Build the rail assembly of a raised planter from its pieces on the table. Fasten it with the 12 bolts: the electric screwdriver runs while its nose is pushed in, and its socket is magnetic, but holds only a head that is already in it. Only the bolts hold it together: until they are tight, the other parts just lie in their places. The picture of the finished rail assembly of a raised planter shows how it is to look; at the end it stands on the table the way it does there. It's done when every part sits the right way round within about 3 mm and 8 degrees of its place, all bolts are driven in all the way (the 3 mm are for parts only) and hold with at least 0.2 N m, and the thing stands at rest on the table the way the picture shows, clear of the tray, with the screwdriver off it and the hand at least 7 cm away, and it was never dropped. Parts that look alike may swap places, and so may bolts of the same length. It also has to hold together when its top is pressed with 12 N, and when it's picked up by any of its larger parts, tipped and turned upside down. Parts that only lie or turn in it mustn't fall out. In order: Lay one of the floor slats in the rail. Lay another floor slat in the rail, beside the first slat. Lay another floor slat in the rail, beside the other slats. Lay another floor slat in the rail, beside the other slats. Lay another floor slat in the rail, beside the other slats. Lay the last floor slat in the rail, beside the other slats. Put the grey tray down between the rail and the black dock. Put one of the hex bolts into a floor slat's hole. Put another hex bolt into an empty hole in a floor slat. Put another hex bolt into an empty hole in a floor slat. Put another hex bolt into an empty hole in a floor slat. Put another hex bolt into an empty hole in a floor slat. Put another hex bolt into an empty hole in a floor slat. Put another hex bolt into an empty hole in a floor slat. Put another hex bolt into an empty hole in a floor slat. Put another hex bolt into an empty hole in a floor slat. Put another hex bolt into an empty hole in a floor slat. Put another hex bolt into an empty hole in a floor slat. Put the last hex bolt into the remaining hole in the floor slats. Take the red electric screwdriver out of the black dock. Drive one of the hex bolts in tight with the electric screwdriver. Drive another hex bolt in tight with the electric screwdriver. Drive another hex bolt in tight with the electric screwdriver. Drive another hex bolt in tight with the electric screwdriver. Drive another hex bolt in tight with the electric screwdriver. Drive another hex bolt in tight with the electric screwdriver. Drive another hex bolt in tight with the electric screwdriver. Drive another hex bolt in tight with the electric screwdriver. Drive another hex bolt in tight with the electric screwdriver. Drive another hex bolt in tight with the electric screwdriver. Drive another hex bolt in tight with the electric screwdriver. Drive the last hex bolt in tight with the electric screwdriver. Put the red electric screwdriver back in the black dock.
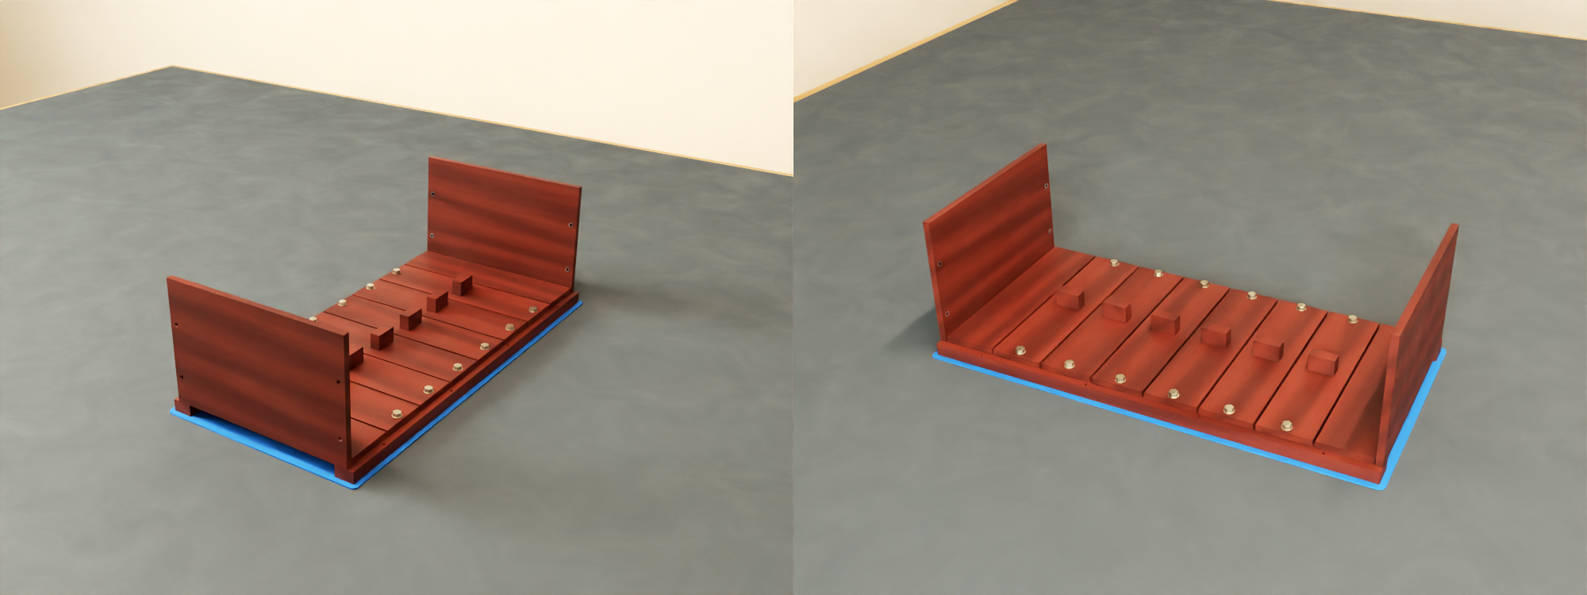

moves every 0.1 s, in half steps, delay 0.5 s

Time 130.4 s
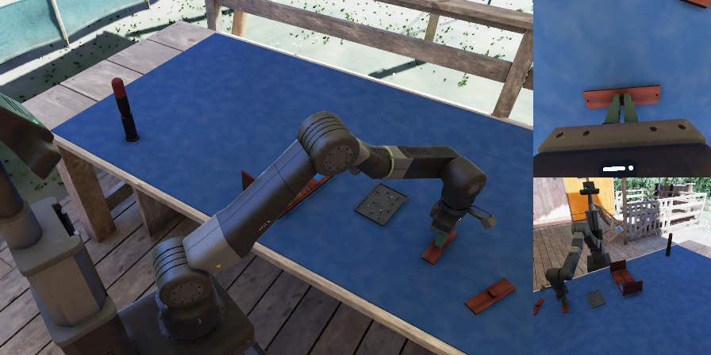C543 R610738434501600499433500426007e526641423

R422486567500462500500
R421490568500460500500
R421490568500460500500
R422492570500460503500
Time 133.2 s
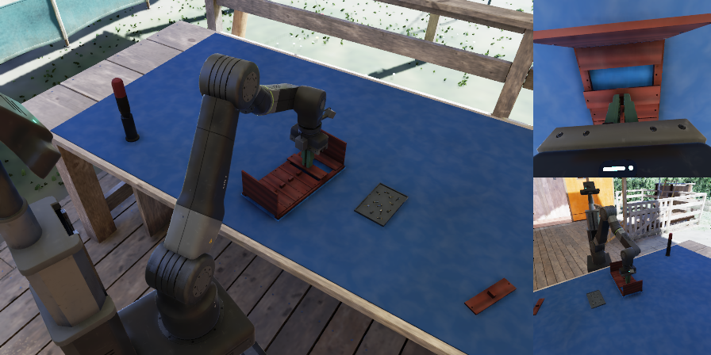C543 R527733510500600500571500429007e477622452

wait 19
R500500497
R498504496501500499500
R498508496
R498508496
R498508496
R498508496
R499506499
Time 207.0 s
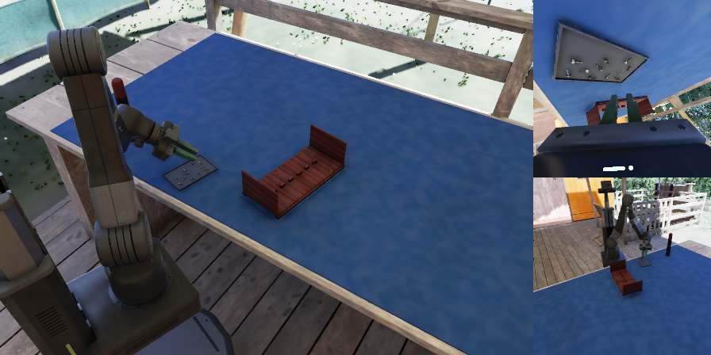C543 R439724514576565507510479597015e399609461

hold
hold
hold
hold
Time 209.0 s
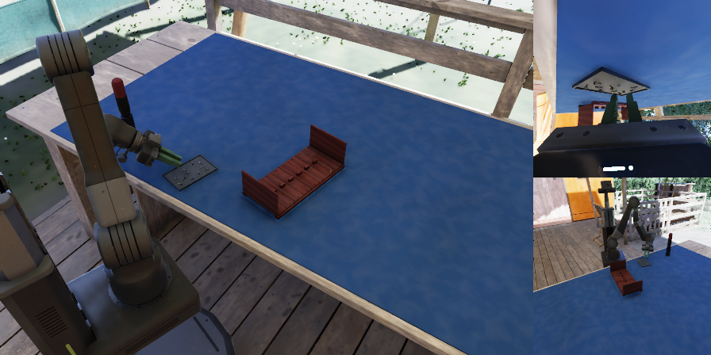C543 R427731515579561505494500600015e389615469

hold
hold
hold
hold
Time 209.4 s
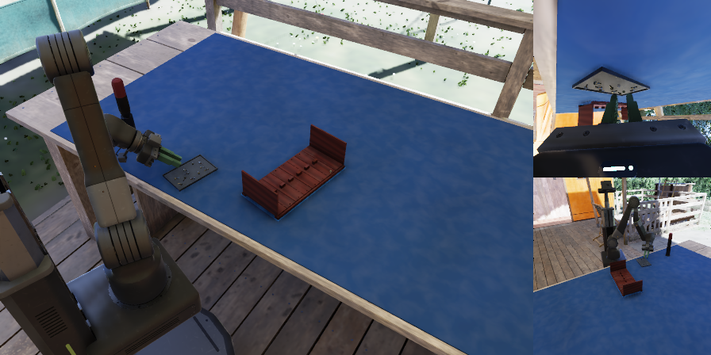C543 R427731515579561505494500600015e389615469

hold
hold
hold
hold
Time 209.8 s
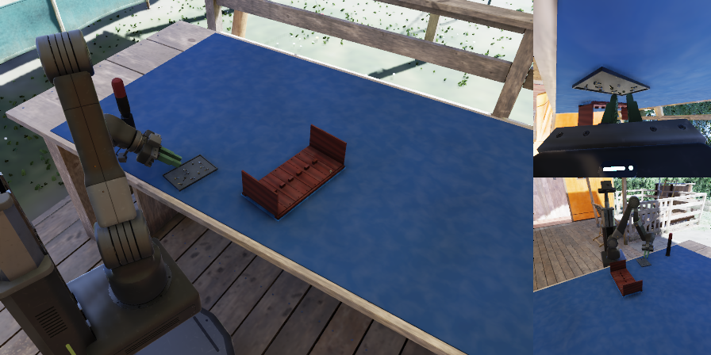C543 R427731515579561505494500600015e389615469

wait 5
R500500500500500500495
R504504498
R508508494
R511512494500502500500
R511514494
R511514497
R510514496
R508516497
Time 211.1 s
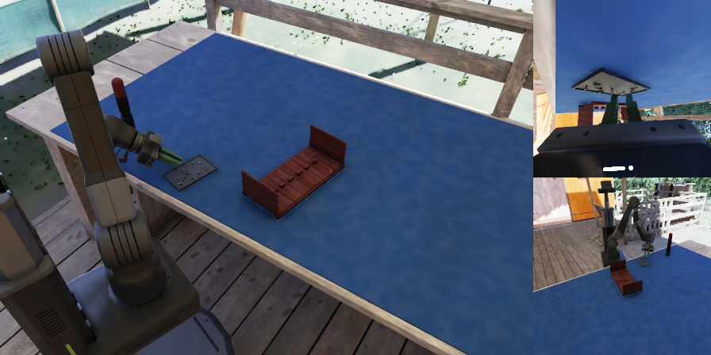C543 R428732515579561504494500600010e389615470

R506514497
hold
R501502499
R501502499500500503490
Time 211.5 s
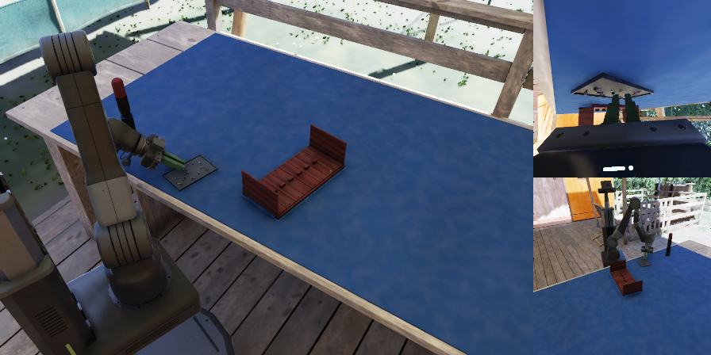C543 R430735514579561504495500600010e389617473

hold
hold
R500502500500500500500
hold
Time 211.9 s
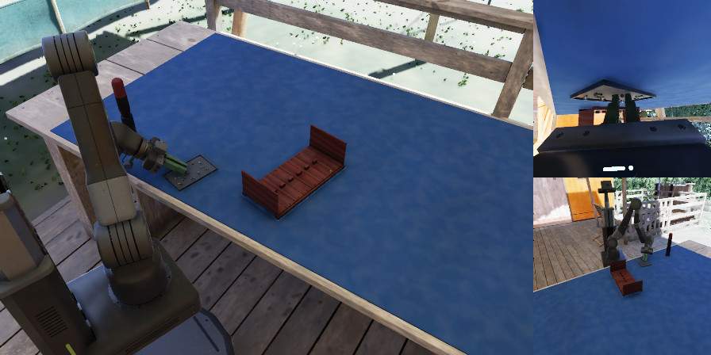C543 R431737514579561504495500600010e389618475

hold
hold
hold
hold
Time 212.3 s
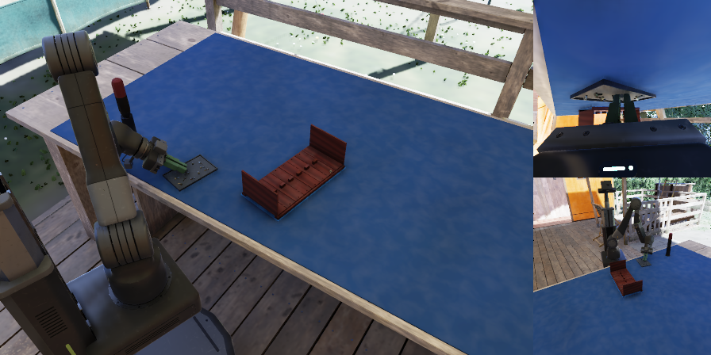C543 R431737514579561504495500600006e389618475

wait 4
R503500500
R507486498504502501500
R516468498510508504500
R535464495521516507500
R555470492533524506500
R565480490538528509500
R569490489540530510500
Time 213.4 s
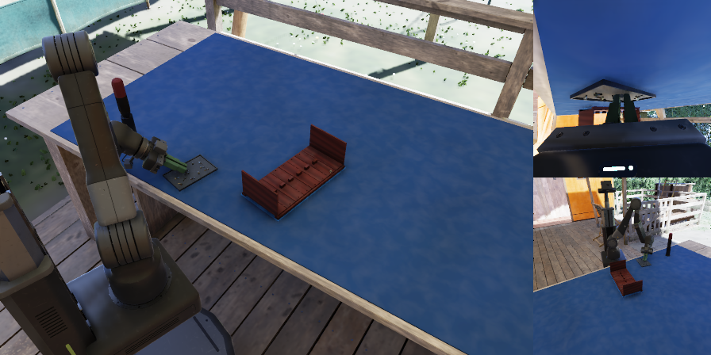C543 R431737514579561504495500600006e389618475

R572494488541532512500
R569494489541532512500
R568494487540532510500
R569494486538534512500
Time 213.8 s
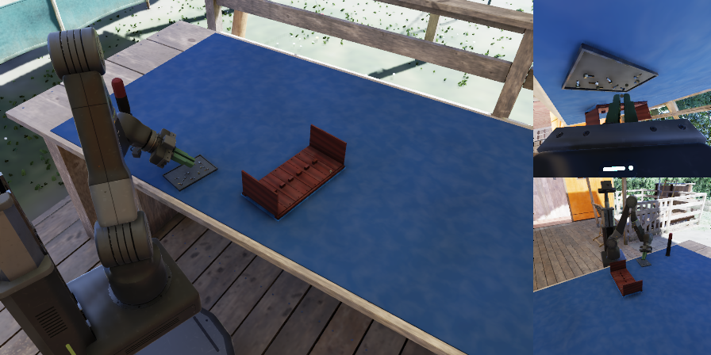C543 R442730512576565505513478597006e399612466

R569494489538534512500
R569494489538534512500
R569496489537536513500
R569494489537536513500
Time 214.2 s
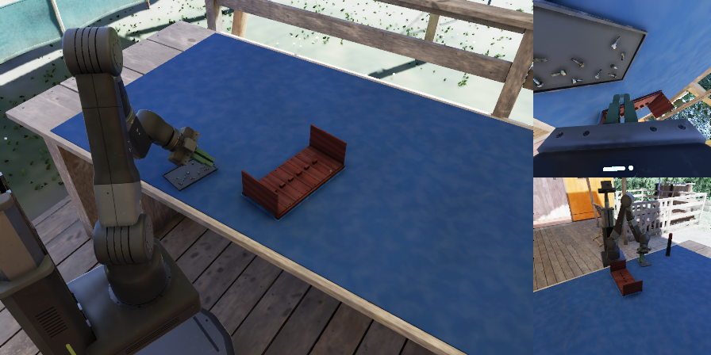C543 R455729510572569507535455582006e407609462

R568492490536536512500
R568494490534536513500
R568494490533538515500
R569494489533538515500
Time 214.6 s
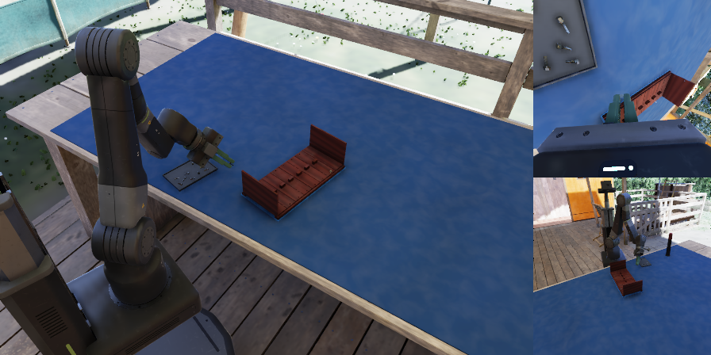C543 R470728508567574510559440555006e417608457

R568494487533538515500
R566494489533538515500
R568494490531540513500
R569494489530540515500
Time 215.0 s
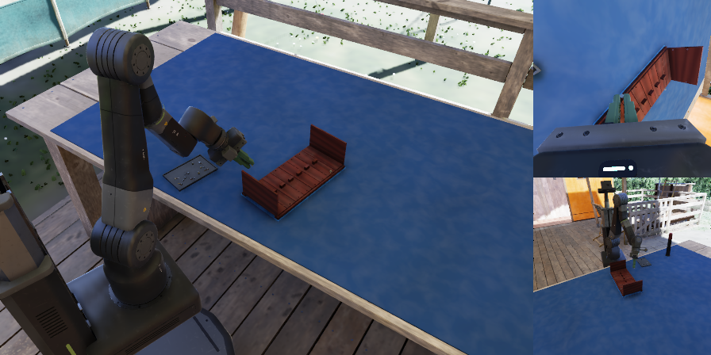C543 R487727505560579512577438514006e426607452

R569494489530540515500
R568494490529540516500
R568492490529542516500
R566492489529542516500
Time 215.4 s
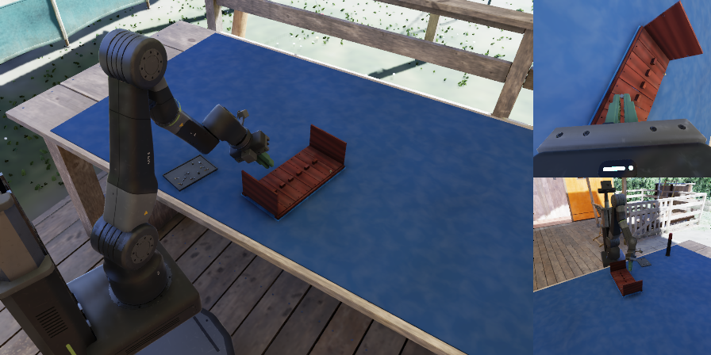C543 R500726503556582515583447481006e430608451

R566494489526542516500
R566496489524540518500
R559506490523538516500
R552516492520534514500
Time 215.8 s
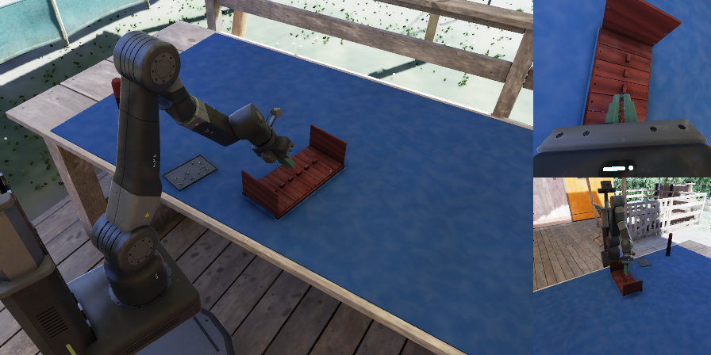C543 R516725501550585517577466446006e437609451

R537526494513524510500
R521532495506512506500
R507522498
R499508499503502500500
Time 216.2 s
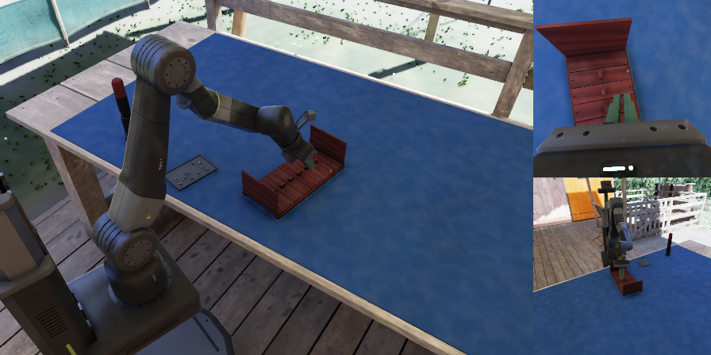C543 R531725499544587520558489420006e444612452

hold
R499498499500500500500
hold
hold
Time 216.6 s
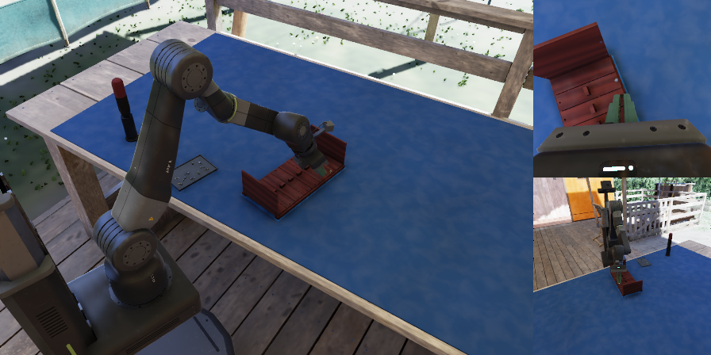C543 R538731498542589520546499411006e452616455

hold
hold
hold
hold
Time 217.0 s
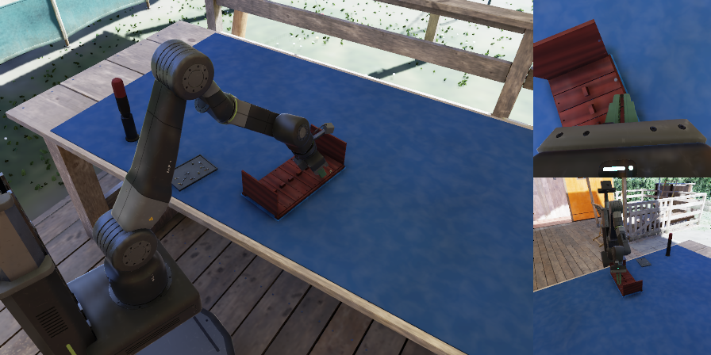C543 R538731498542588521545500411006e453616455

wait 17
R499500499
R497506497
R497512497
R499512499
R500508500
R499504499
R499502499
R497500500
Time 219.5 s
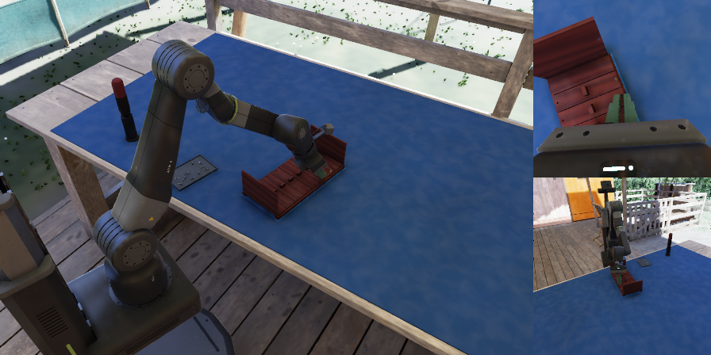C543 R537732498542589521545499411006e453617456

R499500501
hold
R501500501
R501500499
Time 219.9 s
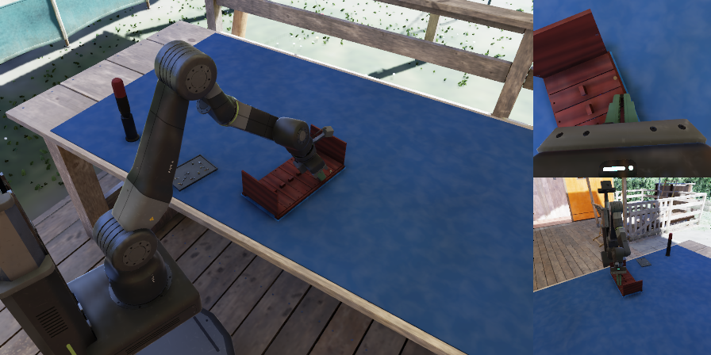C543 R537734498542588521545499411006e454617457

hold
R500498497
R497498497
R499498499
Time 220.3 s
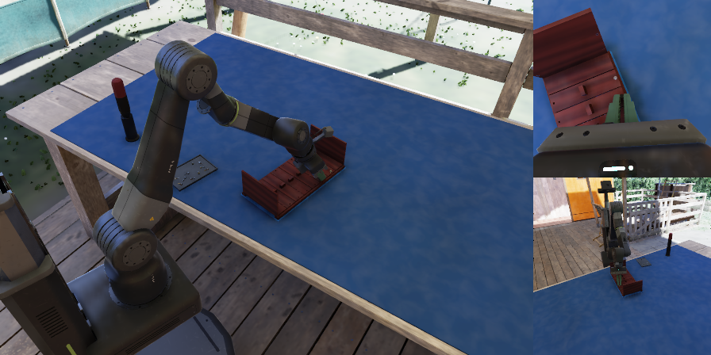C543 R537734498542589521545499411006e454618457

R500500500
hold
hold
hold
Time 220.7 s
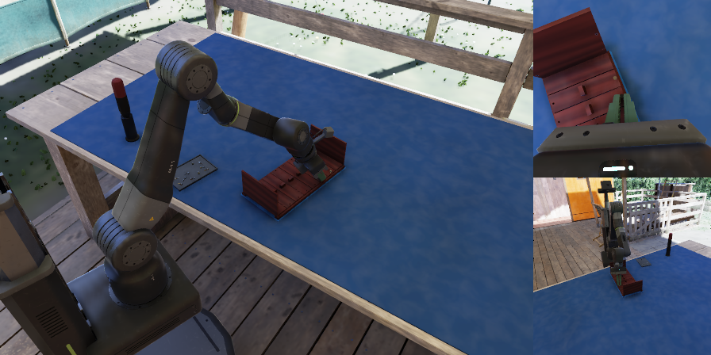C543 R538735498542589521545500411006e454618457

hold
hold
hold
hold
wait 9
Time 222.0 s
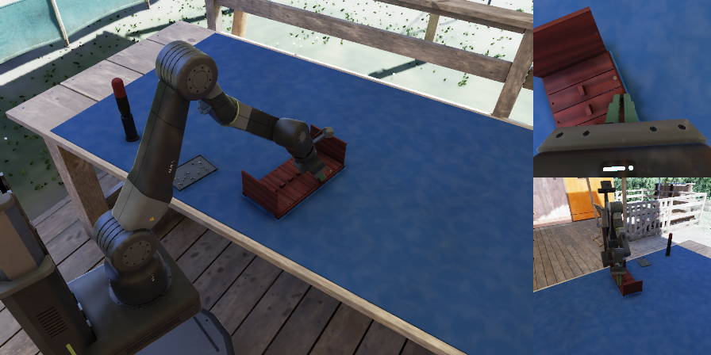C543 R538735498542589521545500411006e454618457

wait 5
R499498499500500500514
R499498499500500500505
hold
hold
hold
hold
R497494500499500499500
R490478502497496497500
R479464505493490496505
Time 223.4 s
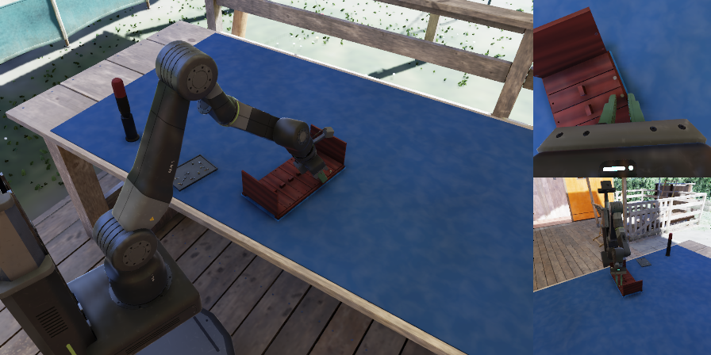C543 R538735498541589521545500411013e454618457

R456464508481480491500
R438474513471470487500
R430486519466464487500
R428494520464462488500
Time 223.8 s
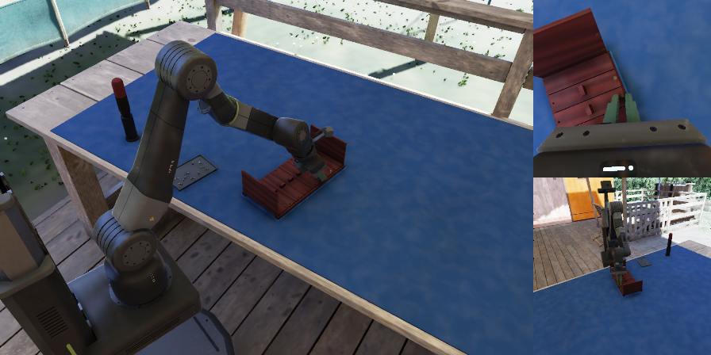C543 R537734498542589520546498411011e454618457

R427498519464464488500
R425498517463464490500
R425498517462462491500
R425496517463464492500
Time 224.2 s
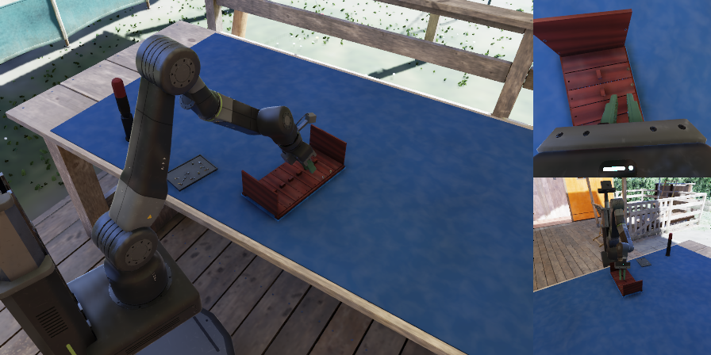C543 R527727500546588514560481422016e446613455

R425498517463464492500
R425500517462464494500
R425500517462466497500
R425498517460466498500
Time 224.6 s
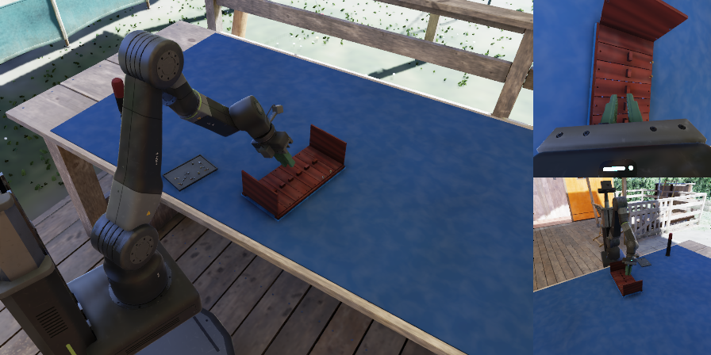C543 R511727505551586503575457451016e437611457

R425498517459466500500
R424498519459468500500
R425496517458468501500
R428494517458468501500
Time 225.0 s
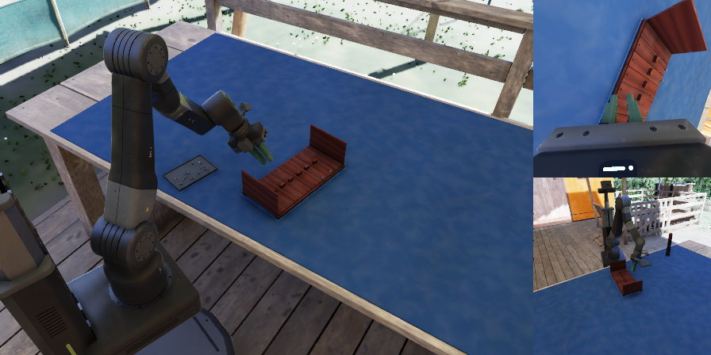C543 R495726509557582493581443487016e429611461

R427496516458470504500
R425498517458470504500
R427498519456470505500
R428498517456472505500
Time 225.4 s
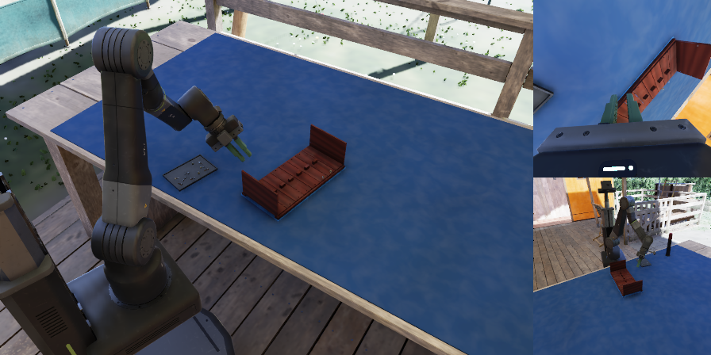C543 R478726513561578483579444526016e421612466

R428498517458472507500
R431500517459474508500
R434510514461478509500
R444522513465480508500
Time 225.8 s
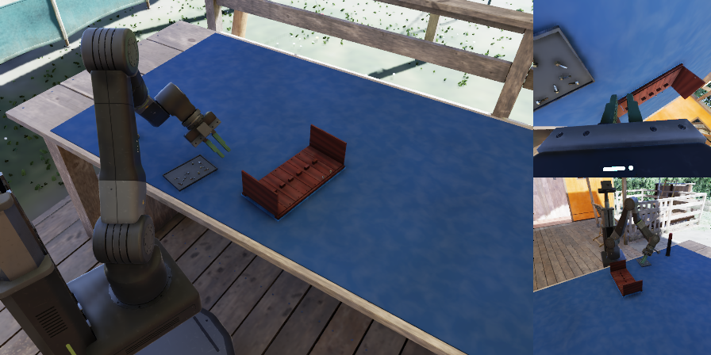C543 R462725517565571473569460560016e412615473

R466530506477488503500
R486530500490494502500
R496518499
hold
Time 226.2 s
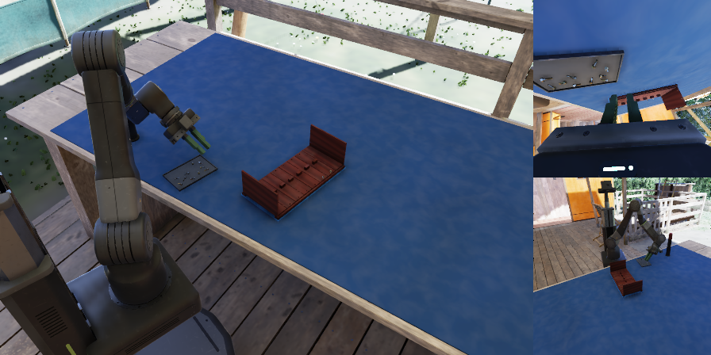C543 R447725522568564465556486582016e403619480

hold
hold
hold
hold
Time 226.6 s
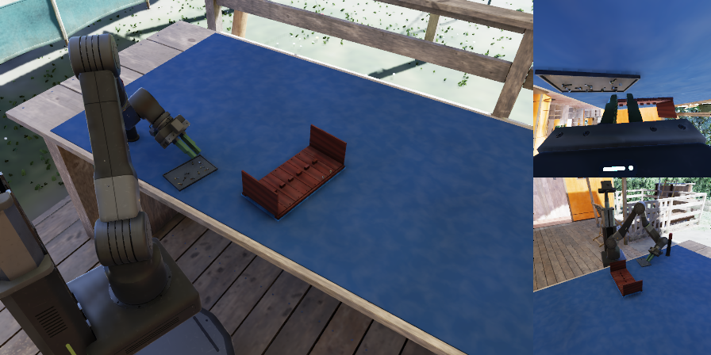C543 R440731523570560461549500587016e397625487

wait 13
R501500499500500500494
R503504497
R506508494
R507512493500500500504
R508512494
R506512494
R506514494
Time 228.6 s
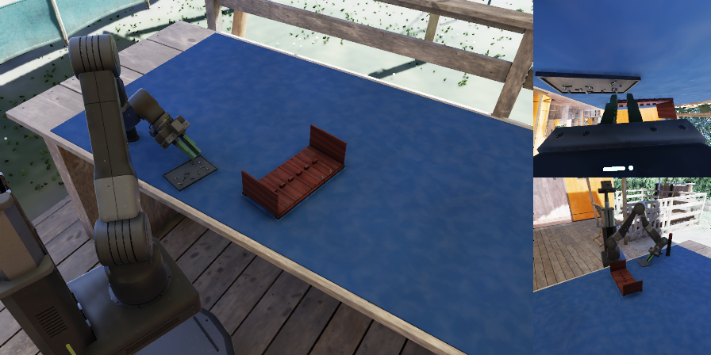C543 R440731523569561461549500587016e397625487

R504514496
R503512497
R501506499
hold
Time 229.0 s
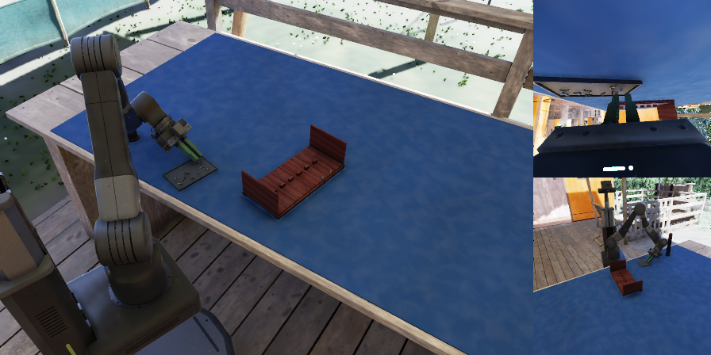C543 R441734522569561461549500587010e398626489

R501502499500500503490
hold
hold
hold
